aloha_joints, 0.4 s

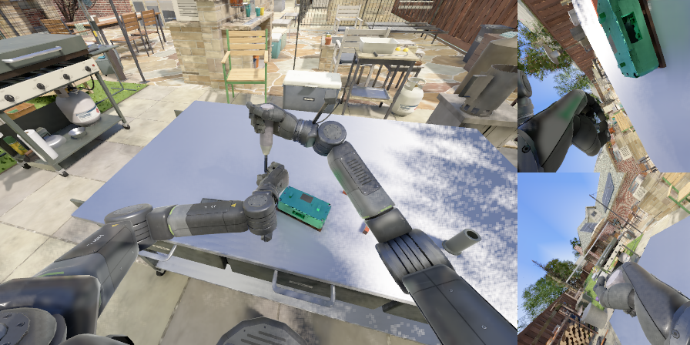R joints 60 3 -41 70 115 -44 27, 527 167 355, -52 85 13, 86 52 3, 0, tips 37 65 102, 19 34 73, 5 32 73, -9 28 70, -21 27 69. L joints 52 30 -72 116 -16 -82 -4, 538 112 151, 74 60 -31, -62 78 5, 0, tips 17 -40 107, 19 -52 108, 7 -44 66, -10 -42 59, -22 -41 53. Torso joints 265. Base. Head 14 41. Camera 107 21 597, 68 18 -71, 24 -97 -2
[0.905, 0.516, -1.264, 2.027, -0.285, -1.423, -0.074, 0.00, 0.017, -0.040, 0.107, 0.019, -0.052, 0.108, 0.007, -0.044, 0.066, -0.010, -0.042, 0.059, -0.022, -0.041, 0.053, 1.043, 0.050, -0.720, 1.221, 2.004, -0.775, 0.478, 0.00, 0.037, 0.065, 0.102, 0.019, 0.034, 0.073, 0.005, 0.032, 0.073, -0.009, 0.028, 0.070, -0.021, 0.027, 0.069, 0.265, 0.000, 0.000, 0.000, 0.243, 0.723]

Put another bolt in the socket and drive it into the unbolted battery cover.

[0.905, 0.520, -1.262, 2.030, -0.284, -1.423, -0.075, 0.00, 0.017, -0.043, 0.105, 0.020, -0.048, 0.105, 0.007, -0.044, 0.065, -0.010, -0.042, 0.059, -0.021, -0.041, 0.053, 1.048, 0.053, -0.724, 1.223, 2.000, -0.774, 0.483, 0.00, 0.033, 0.073, 0.097, 0.022, 0.045, 0.054, 0.005, 0.042, 0.055, -0.011, 0.042, 0.049, -0.022, 0.039, 0.048, 0.265, 0.000, 0.000, 0.000, 0.240, 0.724]
